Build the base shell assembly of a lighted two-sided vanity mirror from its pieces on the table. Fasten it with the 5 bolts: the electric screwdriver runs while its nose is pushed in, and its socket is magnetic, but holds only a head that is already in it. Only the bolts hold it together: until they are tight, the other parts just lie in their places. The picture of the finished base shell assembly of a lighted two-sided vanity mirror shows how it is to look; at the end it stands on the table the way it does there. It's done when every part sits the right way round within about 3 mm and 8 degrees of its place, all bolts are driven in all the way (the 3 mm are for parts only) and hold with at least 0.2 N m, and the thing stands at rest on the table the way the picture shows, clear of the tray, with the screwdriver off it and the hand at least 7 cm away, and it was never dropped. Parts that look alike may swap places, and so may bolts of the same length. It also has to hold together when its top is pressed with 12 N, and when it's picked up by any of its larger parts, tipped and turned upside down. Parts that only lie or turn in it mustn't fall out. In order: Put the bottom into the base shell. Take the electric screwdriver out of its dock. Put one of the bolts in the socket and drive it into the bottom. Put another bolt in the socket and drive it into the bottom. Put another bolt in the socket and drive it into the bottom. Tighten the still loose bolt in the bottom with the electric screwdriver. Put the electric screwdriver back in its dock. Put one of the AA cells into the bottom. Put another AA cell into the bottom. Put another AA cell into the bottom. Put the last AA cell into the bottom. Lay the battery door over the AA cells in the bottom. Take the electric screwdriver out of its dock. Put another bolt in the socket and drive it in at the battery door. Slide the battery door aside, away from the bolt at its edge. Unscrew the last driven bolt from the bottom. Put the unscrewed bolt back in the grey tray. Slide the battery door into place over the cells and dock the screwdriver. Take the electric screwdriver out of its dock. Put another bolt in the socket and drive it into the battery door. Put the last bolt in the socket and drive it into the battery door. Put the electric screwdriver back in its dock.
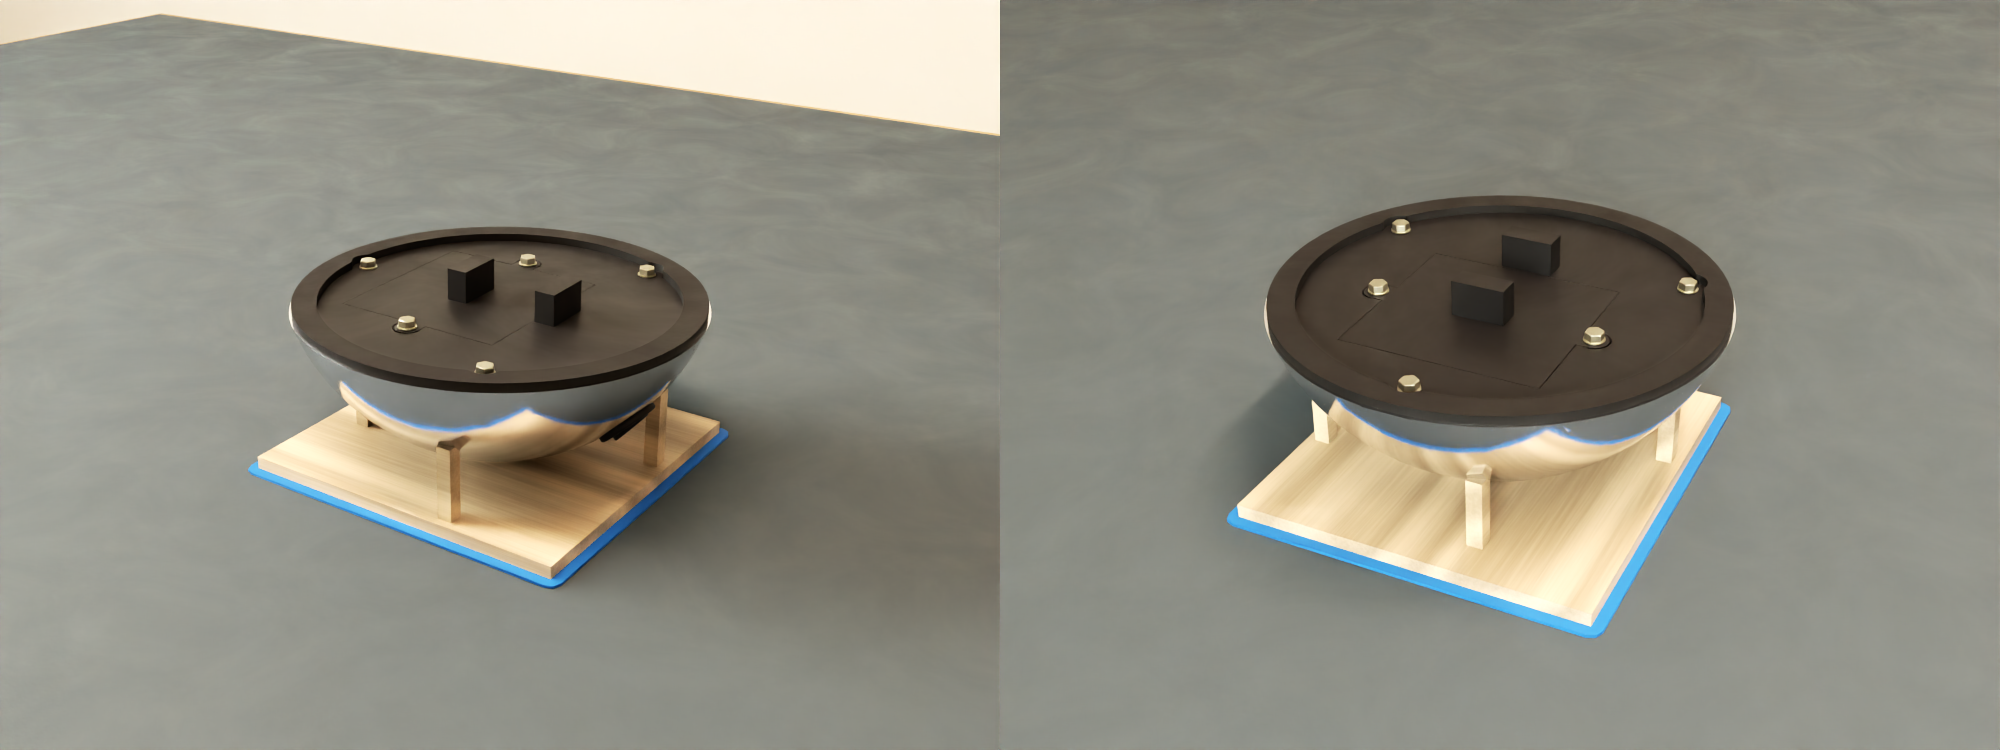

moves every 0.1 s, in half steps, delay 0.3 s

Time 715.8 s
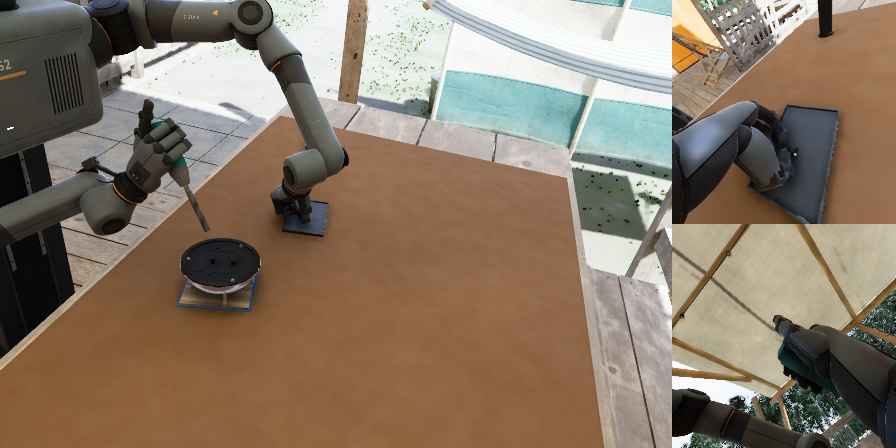C534 R439606476557464573535430438000t571593578i524542592m506532580r488533578e324658427 L496681520522597511564494423001t518466608i525441609m506456575r487460567e460577547

Li500500501
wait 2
L500502500i500499501
Lt500498501i500502501
Lt500495500i499505500
hold
Lt500496500i499505500
Lt500497500i500504500
hold
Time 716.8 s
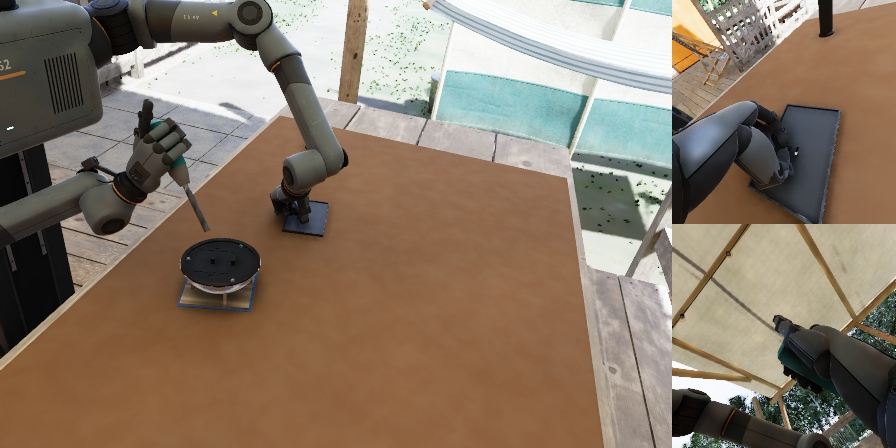C534 R438606476557464573535430438000t571593578i524542592m506532580r488533578e324658427 L496681520522597511564494423000t517463607i525445609m506456575r487460567e460577547

Lt500497500
Lt500500499i500502499
Lt501498499i500504498m500500497r500500497
L499500503
L500496500m500500497r500500497
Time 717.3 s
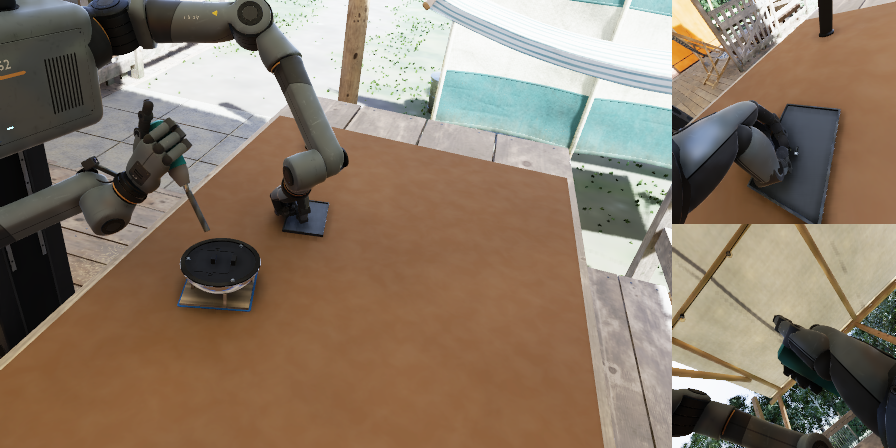C534 R438606476557464573535430438000t571593578i524542592m506532580r488533578e324658427 L496681520522597511564494423000t517460607i524448609m506456575r487460567e460577547

L500492500t501497499m500500497r500500497
L500490500m500500497r500500497
Lm500500497r500500497
Li500504498m500500497r500500497
Lm500500497r500499498
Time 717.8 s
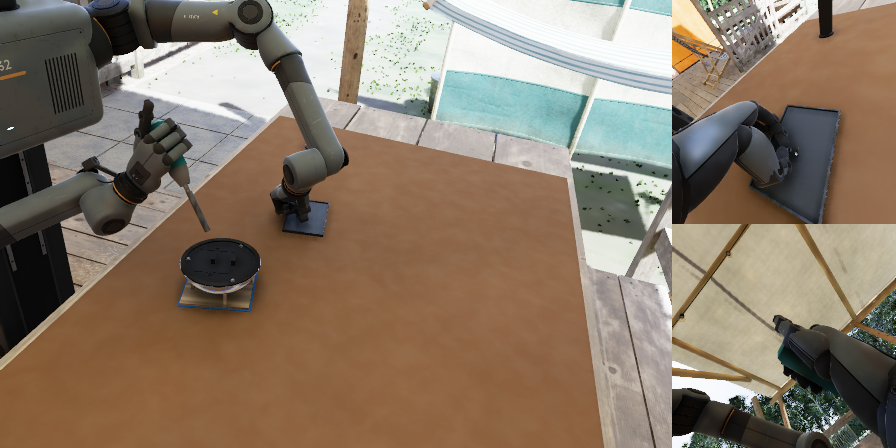C534 R439606476557464573535430438000t571593578i524542592m506532580r488533578e324658427 L496680520522597511564495423000t517461607i524449609m506456571r487460562e460577547

Lm500500497r500499498
Lr500499499
Lr500499499
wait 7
R500496500 L499496498
R500486500496498501500 L498480494
R498474501494494500500 L496462489500498500500
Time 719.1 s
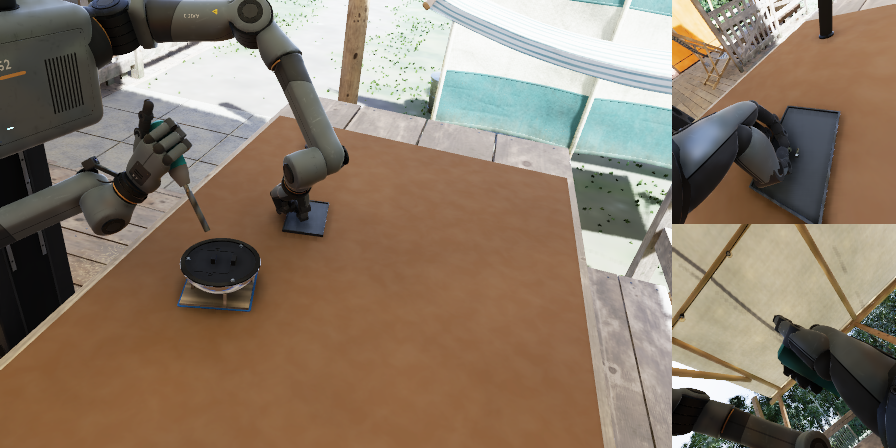C534 R439606476557464573535430438000t571593578i524542592m506532580r488533578e324658427 L496680520522597511564494423000t517461607i524450609m506456566r487458558e460576548

R496470499489486500500 L494454483498492494500
R497470499485480501500 L492454477497482491500
R499466498482474502500 L491452469496474489500
R501464497478470504500 L488454466495470487500
R500462500478470504500 L488454462496466489500
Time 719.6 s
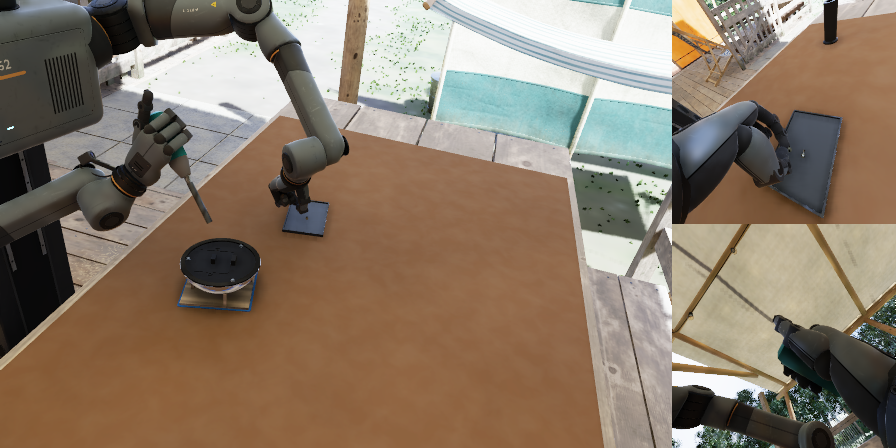C534 R438600477550469581541426446000t571593578i524542592m506532580r488533578e327656420 L495670517525596512568491428000t517461607i524450609m506456566r487458558e459571549

R499460503478470504500 L489454464495464491500
R501460502475470502500 L489454464494464496500
R503460503475470502500 L488458466495464498500
R504458505476470504500 L490460465496464499500
R503458508476470504500 L490462465497464503500
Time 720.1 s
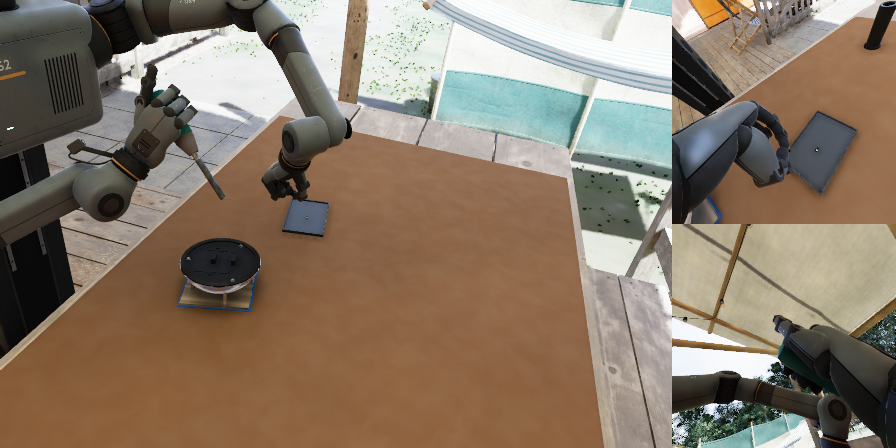C534 R438591478525487596554420475000t571593578i524542592m506532580r488533578e339640396 L492658508530594516586481453000t517461607i524450609m506456566r487458558e458567549

R502458512476470504500 L490464467498464505500
R502458516476472504500 L489466470498464507500
R499458522473472503500 L489466470497464510500
R496458531472474506500 L489468470498464511500
R494462555475482507500 L490470472500464511500
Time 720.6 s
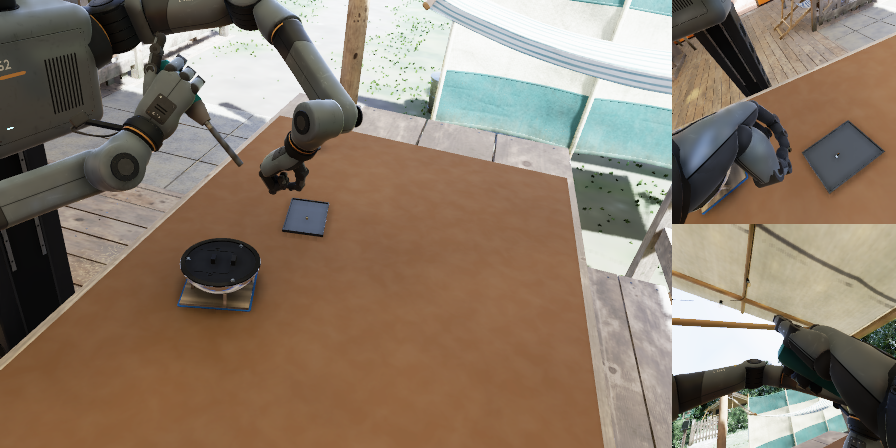C534 R438581482497508600560421508000t571593578i524542592m506532580r488533578e354611381 L489647500520595523597483485000t517461607i524450609m506456566r487458558e458566546

R491474575480494505500m500500493 L491472474502466512500e502502487
R488496579492510503500 L491472474501466515500
R486518569505526502500 L491474476501466515500
R488532551513534502500 L489476474503468516500
R492528532515534499500 L491476476505468515500
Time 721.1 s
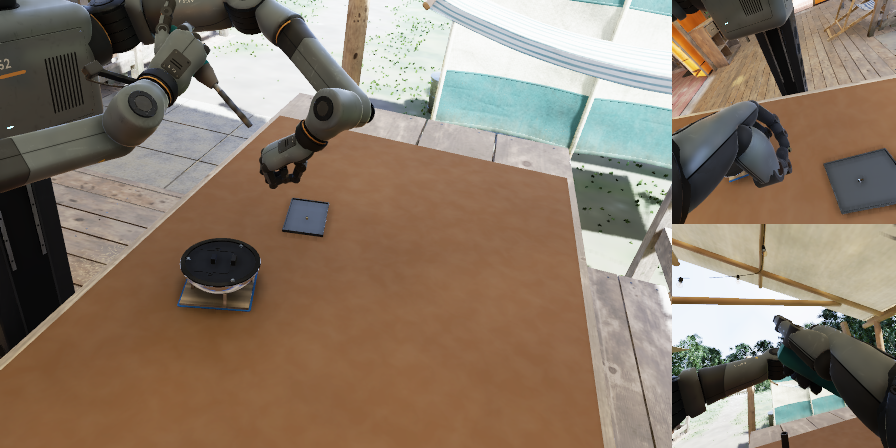C534 R436574495484525596561427529000t571593578i524542592m506532580r488533578e364595381 L485640493503596526599493515000t517461607i524450609m506456566r487458558e459567544

R495526523515532499500r500500495 L491478476505468515500
R498522518515528499500 L491478480506468517500
R501520515513524500500 L491480482506468517500
R501516510509518501500i500498492r500500495 L493482481506468517500
R506516504504512501500 L493484481509468518500
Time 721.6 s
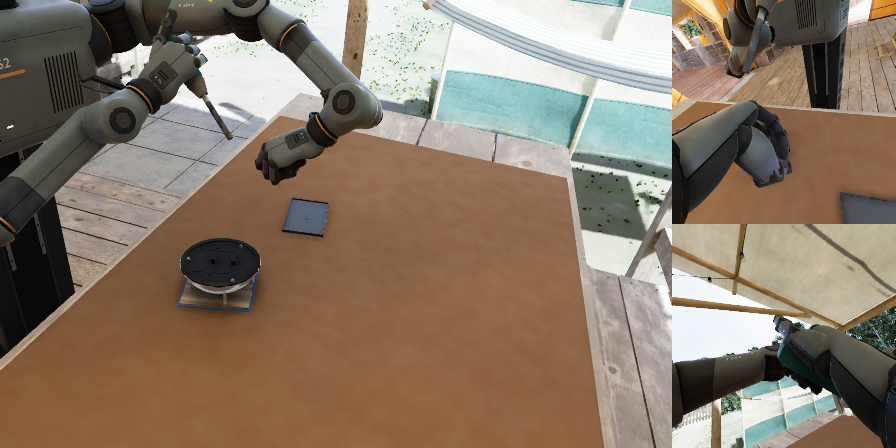C534 R435581506511512599568426502000t571593578i524541591m506531580r488533577e359638401 L482634487481594528589505545000t517461607i524450609m506456566r487458558e460570541

R507516502502506499500 L493484479509468518500
R504508501m500500493r500500495 L491484482510470517500
L491484486510470517500
L491486486510470517500
Rr500500495 L491486486511470519500
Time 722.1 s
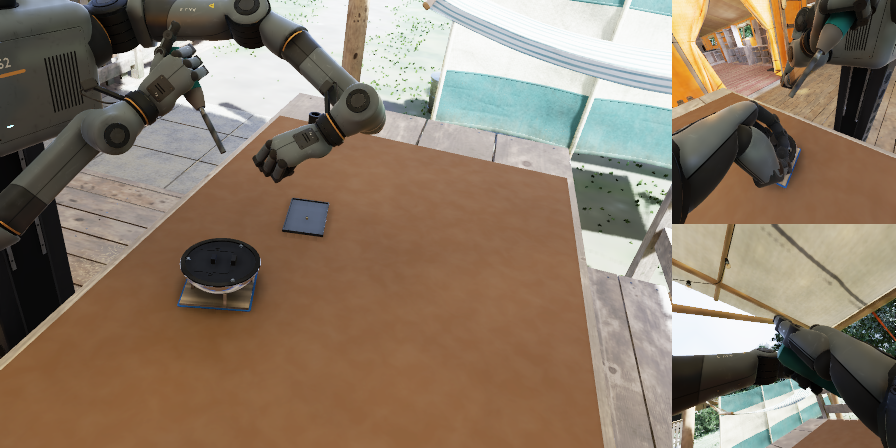C534 R437586507523506597567427488000t571593578i524541591m506531579r488533577e348654421 L478628482457587525570514570000t517461607i524450609m506456566r487458558e460574541

L491488486513470519500
L491490486513470519500e498494513
L491490486513470519500
L491488486514472516500
L490488489514472516500
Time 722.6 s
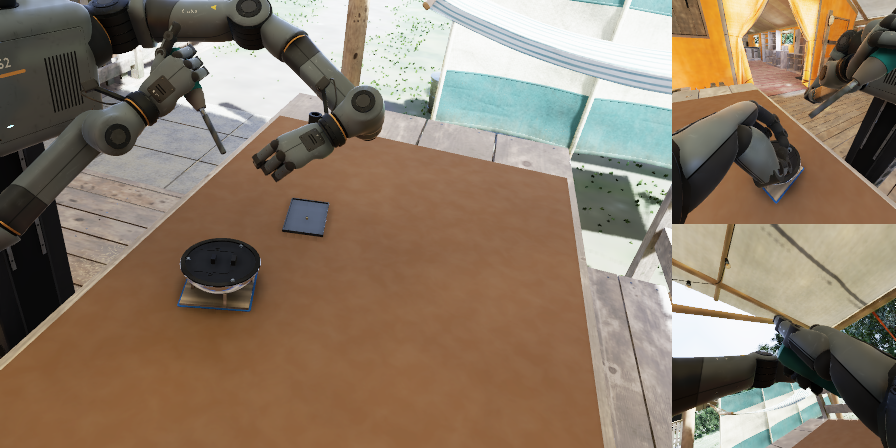C534 R437586507523506597567427488000t571593578i524541591m506531579r488532576e348654421 L474624477437575519545515588000t517461607i524450609m506456566r487458558e460575544

L490492491517472517500
L490492491517472517500
L490492491517472517500
L489494493517472517500
L490494495516474515500
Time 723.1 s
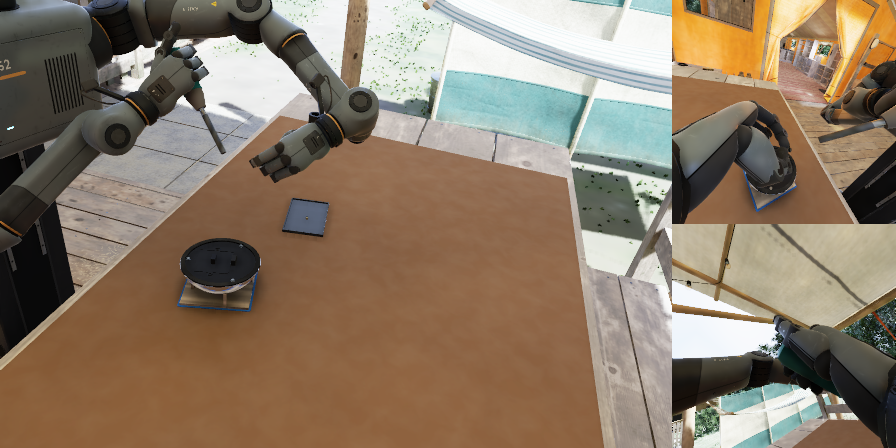C534 R437586507523506597567427488000t571593578i524541591m506531579r488532576e349654421 L471620473421561510517507598000t517461607i524450609m506456566r487458558e460574549

L490494495515478514500
L490496495515480512500
L490496497512482510500
L491498499512486509500
L490498501508490506500
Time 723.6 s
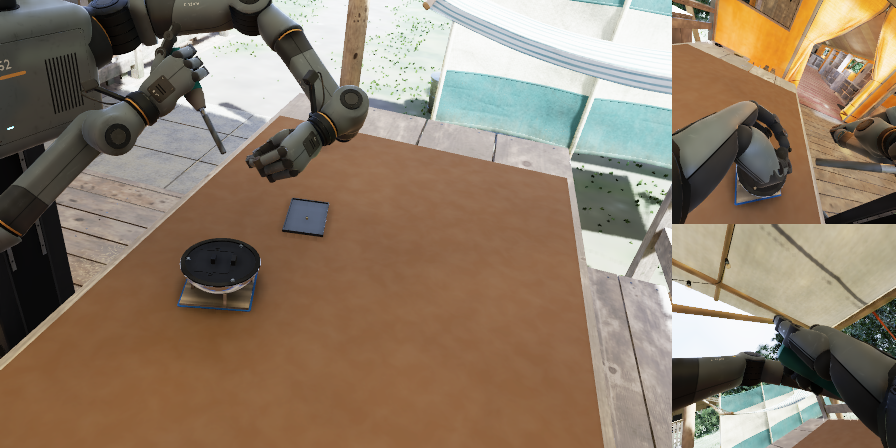C534 R437586507523506597567427488000t571593578i524541591m506531579r488532576e349654421 L468618470412547497492491599000t517461607i524450609m506456566r487458558e458570556

L488500502505494502500
L492500501
hold
hold
hold
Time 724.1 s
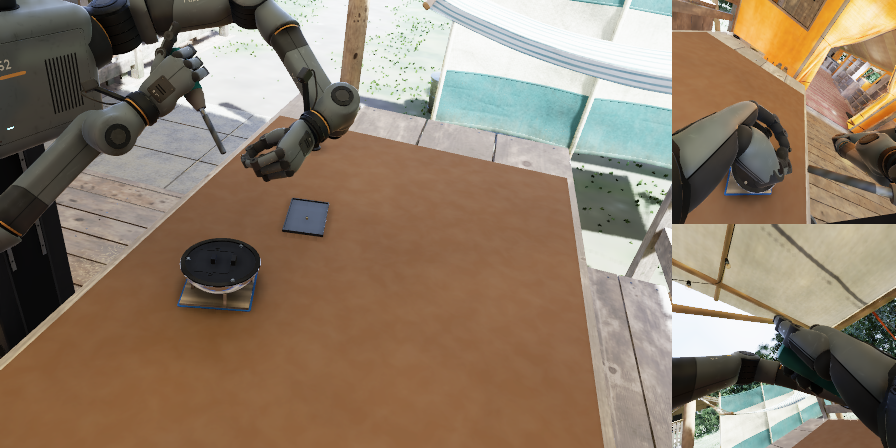C534 R437586507523506597567427488000t571593578i524541591m506531579r488532576e349654421 L465617470410543493485484597000t517461607i524450609m506456566r487458558e457569560

hold
hold
hold
hold
hold
Li500504497
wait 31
L494502502
L487508507
L480514509
L479516512
L481514511499500503500
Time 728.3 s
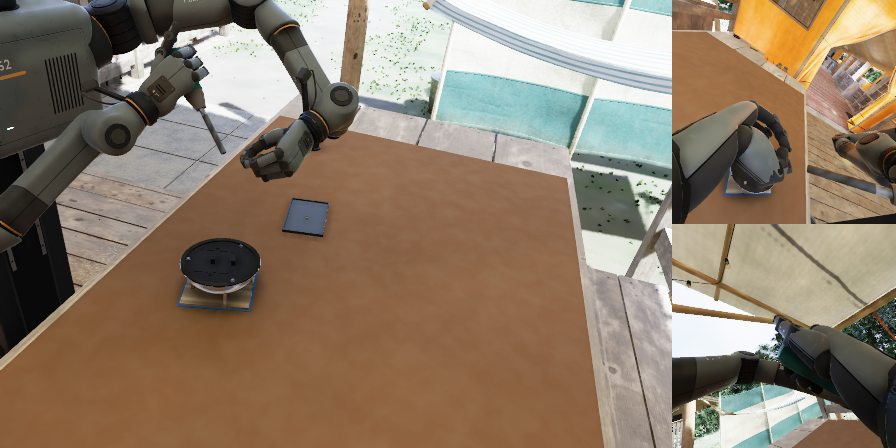C534 R437586507523506597567427488000t571593578i524541591m506531579r488532576e349654421 L465617470410543493485484598000t517461607i524450609m506456566r487458558e457569560

L482508509
L486502507
L486500507
L487500507
hold
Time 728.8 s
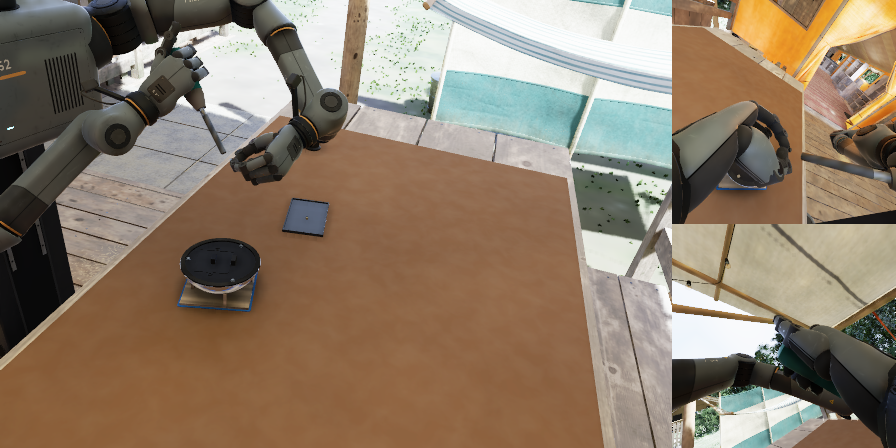C534 R437586507523506597567427488000t571593578i524541591m506531579r488532576e349654421 L460621472409542493485484598000t517461607i524450609m506456566r487458558e456569564

L499498503
L500498500
hold
hold
hold
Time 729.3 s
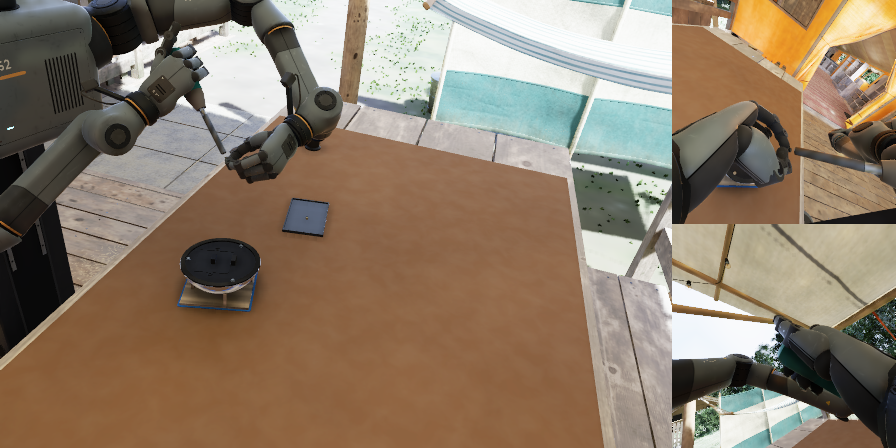C534 R437586507523506597567427488000t571593578i524541591m506531579r488532576e349654421 L458621474409542493485484598000t517461607i524450609m506456566r487458558e455569566

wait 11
L498500501499504503500
L496500499495510510500
L493500498491514516500
R500500500 L492500496490516519500
L493500498492512513500
hold
L496498501
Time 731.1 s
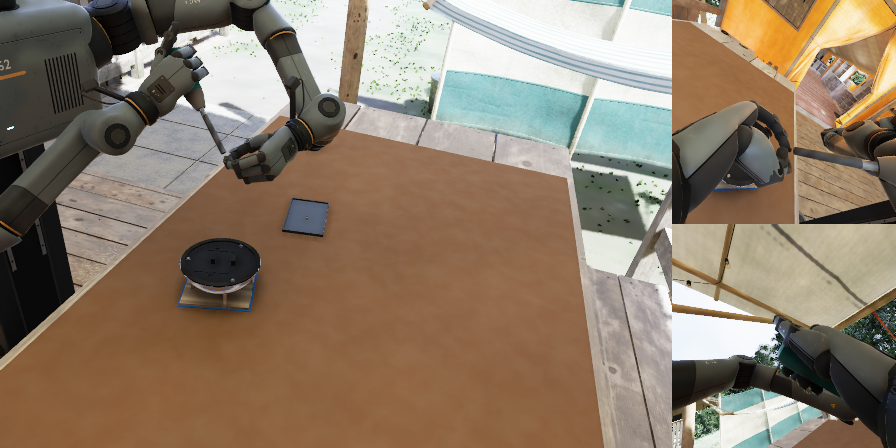C534 R437586508523506597567427488000t571593578i524541591m506531579r488532576e349654421 L457621474407535497492487599000t517461607i524450609m506456566r487458558e457571563

hold
L498498501
L498498501
hold
L499498503
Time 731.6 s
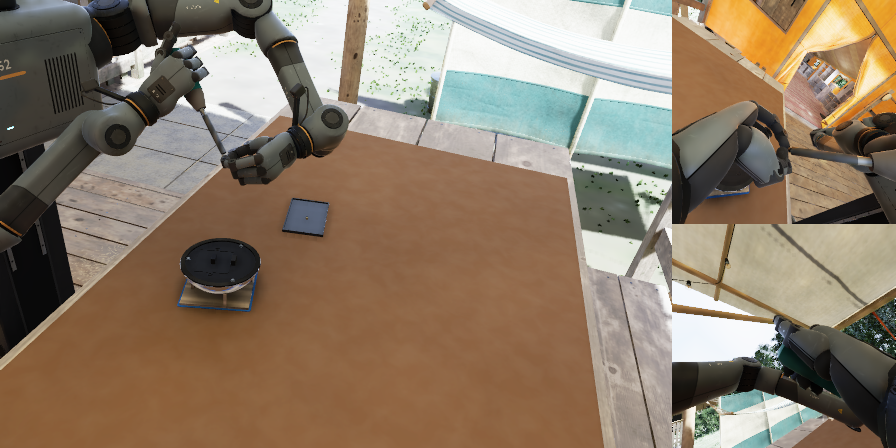C534 R437586508523506597567427488000t571593578i524541591m506531579r488532576e349654421 L456620474405530501498491600000t517461607i524450609m506456566r487458558e458574560

hold
hold
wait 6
L497500499
hold
L496500501499500498500
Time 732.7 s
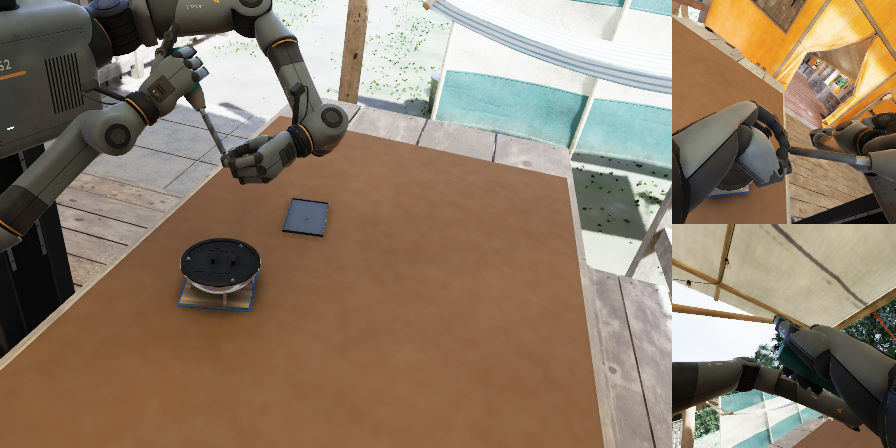C534 R437586508523506597567427488000t571593578i524541591m506531579r488532576e349654421 L456620474405530501498491600000t517461607i524450609m506456566r487458558e458574561

L496498501501498496500
L498498501499496492500
L498498501498494488500
L499498503497492484500
L499496503495490480500
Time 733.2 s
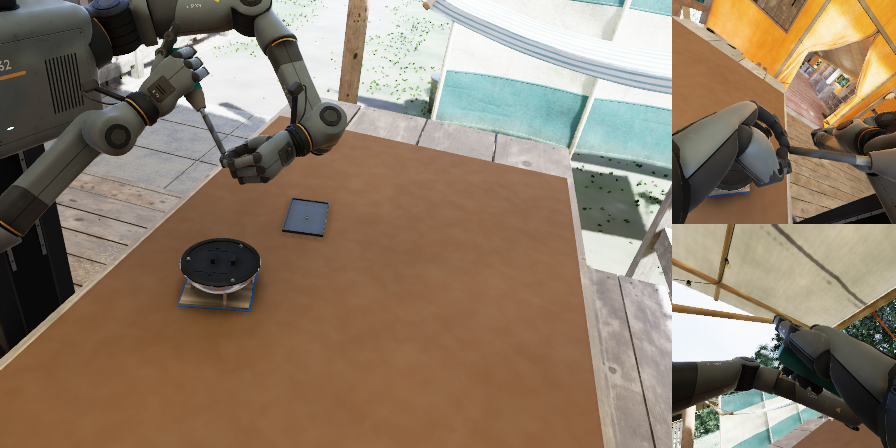C534 R437586508523506597567427488000t571593578i524541591m506531579r488532576e349654421 L455620474405532500497490599000t517461607i524450609m506456566r487458558e457573561

L501494502495488480500e487478528
L501494502496490482500
L501496502498494488500
L501498502498496494500
hold
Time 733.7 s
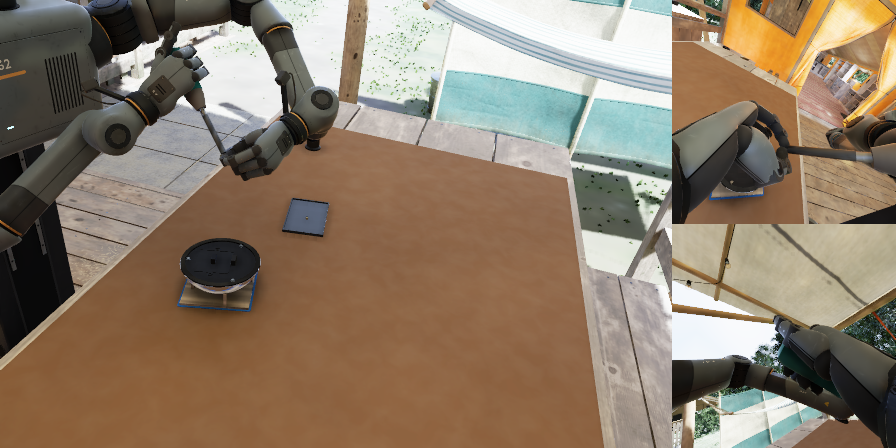C534 R437586508523506597567427488000t571593578i524541591m506531579r488532576e349654421 L455620474412546491487495599000t517461607i524450609m506456566r487458558e455569568

hold
hold
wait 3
L500500500498496501500t502497499
L500500500493490505500
Rr500500495 L499500503489486510500
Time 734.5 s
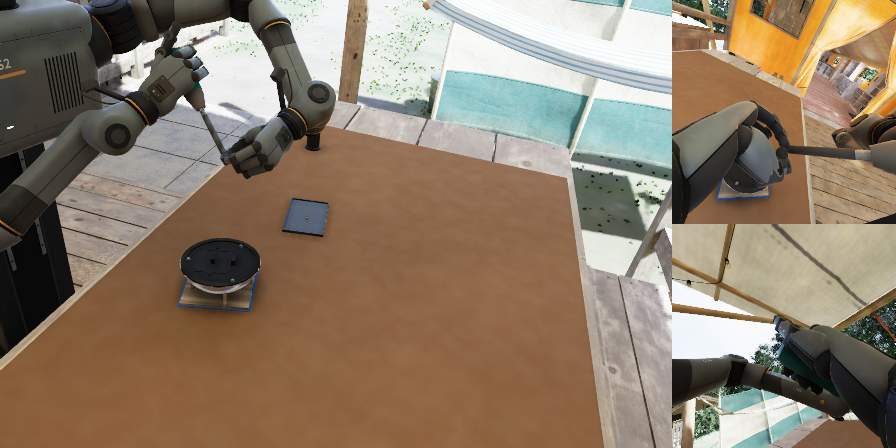C534 R437586508523506597567427488000t571593578i524541591m506531579r488532576e349654421 L456620474414550488484497599000t517461607i524450609m506456566r487458558e453568570

L499500504486482514500
L499500504485478516500
L499500503483476517500
L497502503483476517500
L499502503485478516500
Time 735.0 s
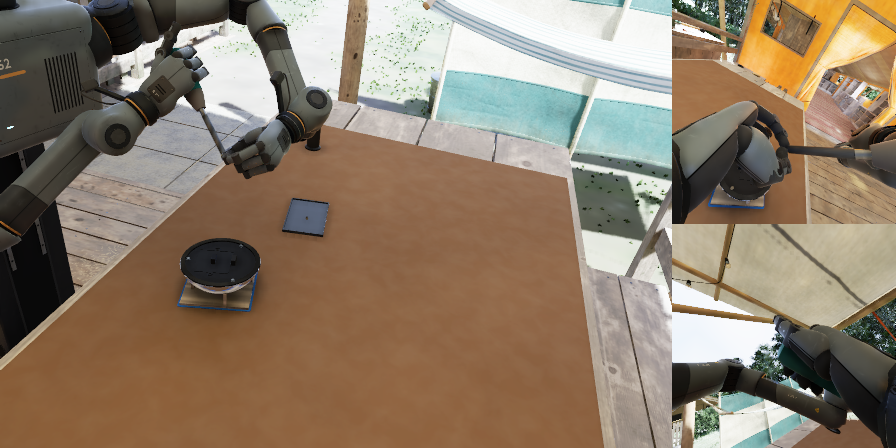C534 R437586508523506597567427488000t571593578i524541591m506531579r488532576e349654421 L456620474413541474473504596000t517461607i524450609m506456566r487458558e452570574

L499502503488482513500
L498500501490486508500
L498500501495492504500
hold
hold
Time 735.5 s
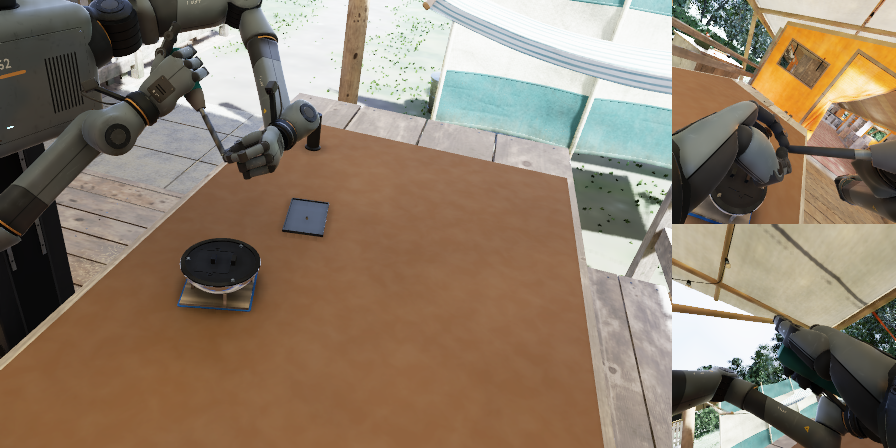C534 R437586508523506597567427488000t571593578i524541591m506531579r488532576e349654421 L456620474416524452454512588000t517461607i524450609m506456566r487458558e449575582

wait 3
L498500501499498503500
L498500501496492506500
L498500501491486510500
L499500503486482514500
Rr500500495 L497500503484480514500
